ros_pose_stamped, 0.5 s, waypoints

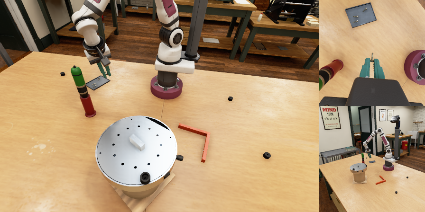R 145 -252 156, -34 -3 -94, -57 80 18, 8. Camera 715 33 552, -72 -6 -69, -13 99 5
pose: {position: {x: 0.1451, y: -0.2518, z: 0.1564}, orientation: {x: 0.314, y: -0.933, z: -0.042, w: 0.169}}
gripper: {position: 0.0082}

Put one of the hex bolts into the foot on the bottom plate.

pose: {position: {x: 0.1865, y: -0.2186, z: 0.1678}, orientation: {x: 0.566, y: -0.791, z: -0.068, w: 0.224}}
gripper: {position: 0.0000}
